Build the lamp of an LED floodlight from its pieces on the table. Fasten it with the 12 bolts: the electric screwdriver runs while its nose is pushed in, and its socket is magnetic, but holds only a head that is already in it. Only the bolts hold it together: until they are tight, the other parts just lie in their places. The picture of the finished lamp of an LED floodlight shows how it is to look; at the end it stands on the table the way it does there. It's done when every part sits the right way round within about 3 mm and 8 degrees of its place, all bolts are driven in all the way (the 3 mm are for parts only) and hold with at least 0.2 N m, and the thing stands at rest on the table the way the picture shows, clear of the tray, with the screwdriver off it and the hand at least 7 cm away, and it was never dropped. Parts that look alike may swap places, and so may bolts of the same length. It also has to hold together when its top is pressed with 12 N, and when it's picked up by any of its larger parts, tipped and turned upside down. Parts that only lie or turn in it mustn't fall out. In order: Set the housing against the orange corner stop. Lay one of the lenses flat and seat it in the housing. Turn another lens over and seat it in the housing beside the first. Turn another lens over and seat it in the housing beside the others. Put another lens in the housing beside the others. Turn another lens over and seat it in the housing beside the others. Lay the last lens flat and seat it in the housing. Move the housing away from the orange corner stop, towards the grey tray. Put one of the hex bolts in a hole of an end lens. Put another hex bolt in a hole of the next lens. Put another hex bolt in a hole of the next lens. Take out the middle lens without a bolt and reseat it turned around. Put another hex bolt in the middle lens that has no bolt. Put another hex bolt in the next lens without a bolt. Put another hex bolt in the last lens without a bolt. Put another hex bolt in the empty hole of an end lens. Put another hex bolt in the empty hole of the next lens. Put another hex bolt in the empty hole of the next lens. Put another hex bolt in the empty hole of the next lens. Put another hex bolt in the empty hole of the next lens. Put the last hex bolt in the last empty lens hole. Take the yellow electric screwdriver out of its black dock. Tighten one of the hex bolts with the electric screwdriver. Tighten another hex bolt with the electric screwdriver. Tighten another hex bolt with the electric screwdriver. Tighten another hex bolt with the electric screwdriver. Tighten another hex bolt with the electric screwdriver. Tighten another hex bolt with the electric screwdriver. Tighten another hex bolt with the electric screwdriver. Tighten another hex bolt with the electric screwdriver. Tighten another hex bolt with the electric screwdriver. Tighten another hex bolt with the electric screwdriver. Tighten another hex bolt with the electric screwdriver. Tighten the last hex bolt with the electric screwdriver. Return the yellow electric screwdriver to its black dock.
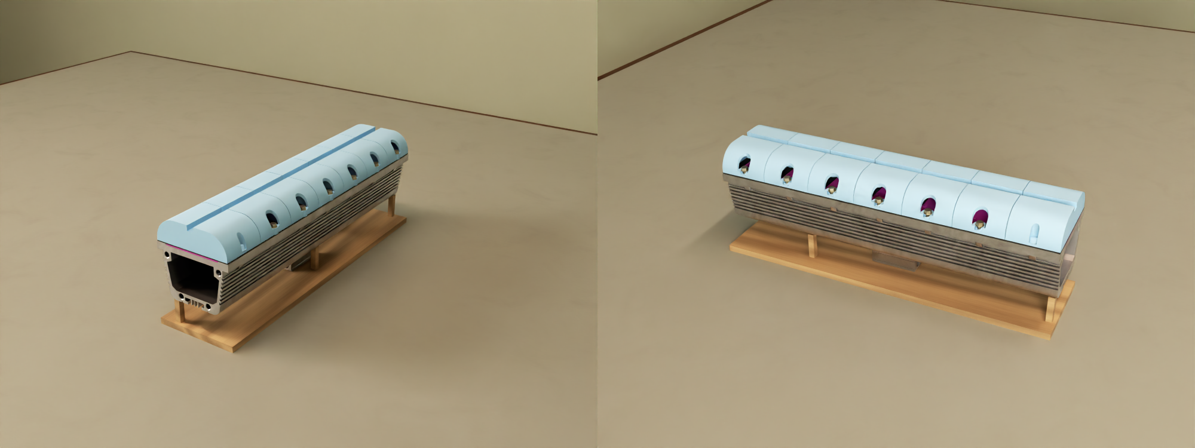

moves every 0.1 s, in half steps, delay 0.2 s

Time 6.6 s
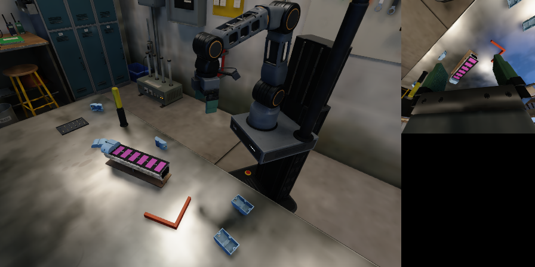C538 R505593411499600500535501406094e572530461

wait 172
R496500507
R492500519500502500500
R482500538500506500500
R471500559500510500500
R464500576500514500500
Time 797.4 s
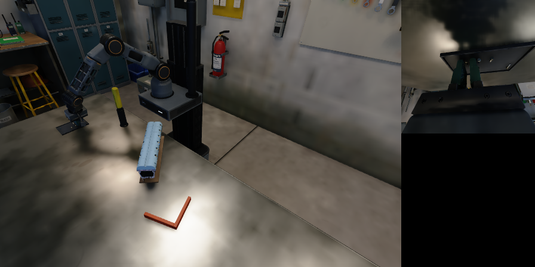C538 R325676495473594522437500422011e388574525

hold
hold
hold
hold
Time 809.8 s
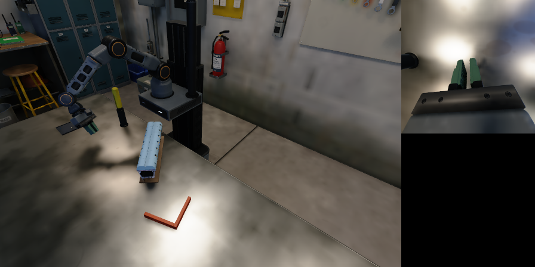C538 R361665462544587480460499408011e390575522

R416516550511516517500
R415514552511516517500
R415516552511516517500
R414516553512516515500
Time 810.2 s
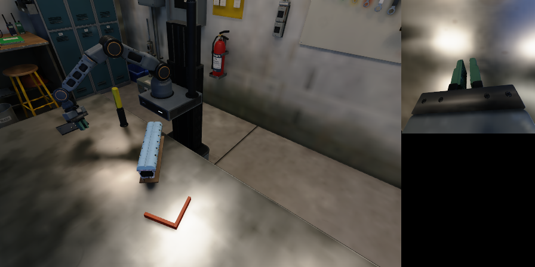C538 R342668474530594482449500414011e384577526

R415516552512516515500
R420516548512516515500
R429514542510514514500
R447508532508510510500
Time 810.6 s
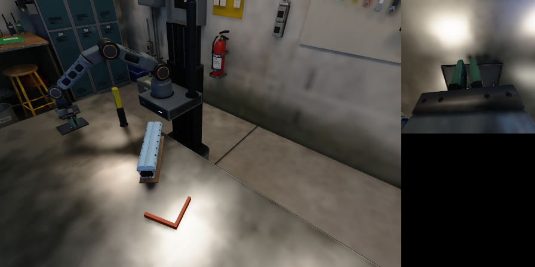C538 R324672485517598487439500421011e377582530

R465504520506506506500
R484502506
hold
R500500500
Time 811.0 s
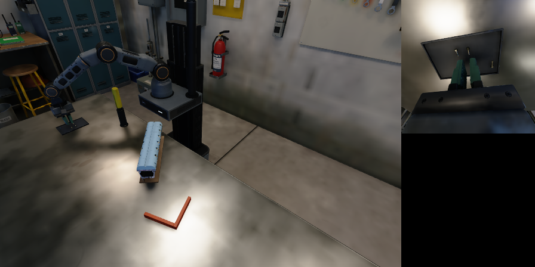C538 R313673492510599491434500425011e374586532

hold
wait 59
R501500498503500502500
R502500497506500506500
R505500496508500510500
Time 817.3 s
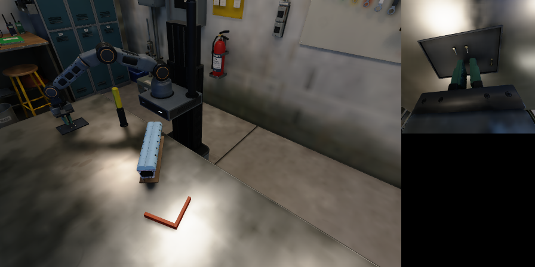C538 R313674492510599491434500425011e375586531

R507500493513500516500
R508502491519500522500
R511502491524498525500
R511502491524498525500
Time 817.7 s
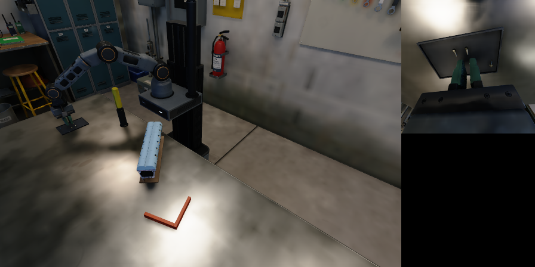C538 R314674490500600500434500425011e378583528

R509500489522500524500
R507500490519500522500
R506500492515500517500
R503504495511500512500
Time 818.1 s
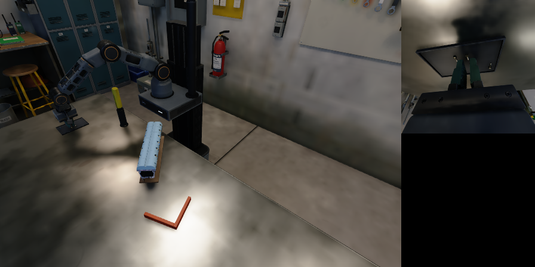C538 R316674488481597517434500425011e383581523

R501508498
R501510498
R500510500502500501500
R500508500
